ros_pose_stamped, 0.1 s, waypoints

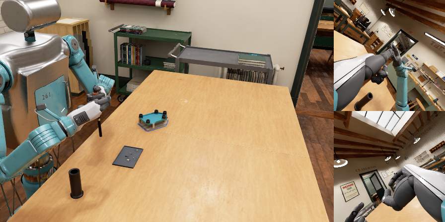R 451 -158 374, 0 100 0, 91 0 42, 5, tips 17 33 106, 18 61 108, 7 44 74. L 338 -100 323, -42 -91 0, -91 42 0, 0, tips 66 -94 79, 22 -36 64, 4 -35 62. Base. Camera 868 -951 783, -21 87 -45, 97 26 4
right_pose: {position: {x: 0.4508, y: -0.1575, z: 0.3745}, orientation: {x: -0.380, y: -0.598, z: -0.595, w: 0.380}}
right_gripper: {position: 0.0046}
right_thumb: {thumb_x: 0.0174, thumb_y: 0.0328, thumb_z: 0.1064}
right_index: {index_x: 0.0180, index_y: 0.0610, index_z: 0.1078}
right_middle: {middle_x: 0.0066, middle_y: 0.0438, middle_z: 0.0739}
left_pose: {position: {x: 0.3378, y: -0.0997, z: 0.3231}, orientation: {x: 0.379, y: -0.595, z: 0.383, w: 0.597}}
left_gripper: {position: 0.0000}
left_thumb: {thumb_x: 0.0660, thumb_y: -0.0942, thumb_z: 0.0794}
left_index: {index_x: 0.0219, index_y: -0.0359, index_z: 0.0645}
left_middle: {middle_x: 0.0045, middle_y: -0.0346, middle_z: 0.0624}
base: {forward: 0.0000, left: 0.0000, turn_left: 0.000}

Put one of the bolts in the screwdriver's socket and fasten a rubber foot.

right_pose: {position: {x: 0.4511, y: -0.1571, z: 0.3741}, orientation: {x: -0.380, y: -0.598, z: -0.595, w: 0.380}}
right_gripper: {position: 0.0049}
right_thumb: {thumb_x: 0.0174, thumb_y: 0.0327, thumb_z: 0.1064}
right_index: {index_x: 0.0181, index_y: 0.0610, index_z: 0.1072}
right_middle: {middle_x: 0.0066, middle_y: 0.0438, middle_z: 0.0740}
left_pose: {position: {x: 0.3377, y: -0.0997, z: 0.3233}, orientation: {x: 0.381, y: -0.596, z: 0.385, w: 0.593}}
left_thumb: {thumb_x: 0.0636, thumb_y: -0.0962, thumb_z: 0.0798}
left_index: {index_x: 0.0223, index_y: -0.0400, index_z: 0.0588}
left_middle: {middle_x: 0.0047, middle_y: -0.0392, middle_z: 0.0551}
base: {forward: 0.0000, left: 0.0114, turn_left: 0.000}
